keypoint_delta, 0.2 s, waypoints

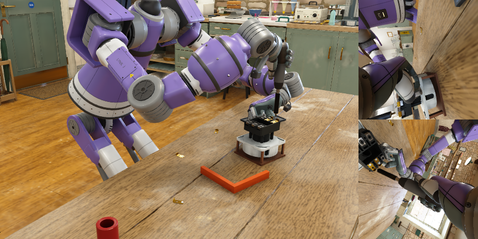R 332 219 996, 92 36 16, -22 13 97, 0, tips 65 96 79, 21 36 80, 5 32 72, -11 30 66. L 255 441 1041, -12 54 -84, 99 0 -14, 0, tips 17 -41 106, 19 -50 107, 7 -45 63, -10 -43 55. Base. Camera 1254, 0 36 93, 100 0 0

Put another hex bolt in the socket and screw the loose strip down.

R501500500500502500500502500t499499502i500500498m500501497r500502497 L500508501500500500500500500t503490494i502509494m500500501r500500500
